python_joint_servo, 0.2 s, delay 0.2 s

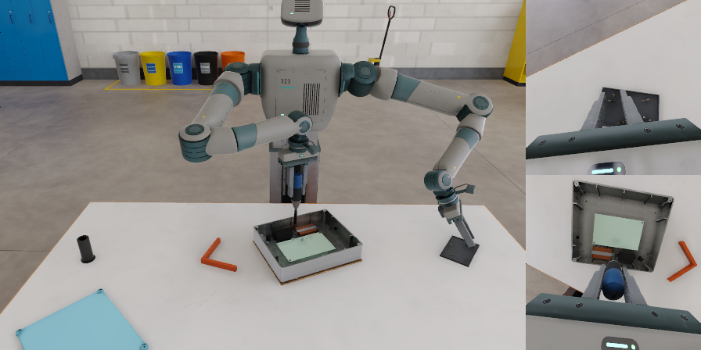R joints 76 18 -89 132 -103 96 90, 379 -18 198, 0 0 -100, 40 -92 0, 37. L joints 44 76 -85 114 29 -78 126, 442 606 38, 20 53 -82, 93 -36 0, 34. Torso joints 773. Base. Camera 1604 -110 896, -89 -2 -46, -2 100 -1
right.servo_j([1.331, 0.314, -1.557, 2.300, -1.791, 1.679, 1.562])
right.gripper.move(0.037)
left.servo_j([0.776, 1.331, -1.476, 1.992, 0.512, -1.358, 2.196])
left.gripper.move(0.034)
torso.move(0.773)
base.move(0.000, 0.000, 0.000)

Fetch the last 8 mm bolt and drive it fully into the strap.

right.servo_j([1.333, 0.313, -1.556, 2.301, -1.789, 1.679, 1.563])
right.gripper.move(0.000)
left.servo_j([0.768, 1.321, -1.477, 1.957, 0.510, -1.332, 2.188])
left.gripper.move(0.026)
